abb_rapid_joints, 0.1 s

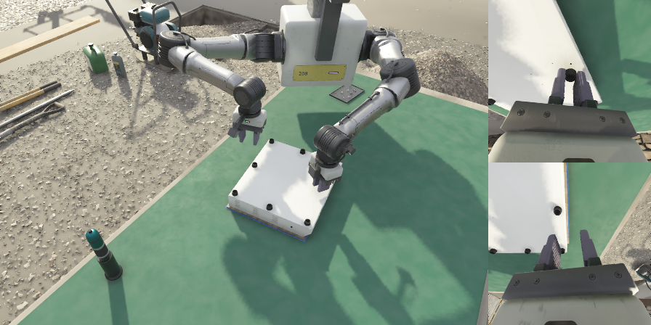R joints 119 58 -115 115 -76 84 -107, 460 -299 166, 0 0 -100, -34 -94 0, 35. L joints 102 -7 -116 54 116 -76 -14, 611 -84 97, 1 -1 -100, 93 36 0, 17. Torso joints 173. Base. Camera 1295 -343 878, -71 2 -70, 4 100 -1
T_ROB_R: MoveAbsJ [119.2,58.5,-115.4,115.1,-76.5,83.9,-107.3], vmax, fine, tool0;
T_ROB_R: g_MoveTo 35.3;
T_ROB_L: MoveAbsJ [102.1,-6.7,-115.7,54.2,116.3,-75.8,-13.8], vmax, fine, tool0;
T_ROB_L: g_MoveTo 17.0;
Set_torso [172.6];
Set_base [0.0,0.0,0.0];

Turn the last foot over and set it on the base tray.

T_ROB_L: MoveAbsJ [101.4,-5.9,-116.0,55.7,115.4,-74.6,-13.2], vmax, fine, tool0;
T_ROB_L: g_MoveTo 0.4;
Set_base [-0.1,-0.1,0.0];
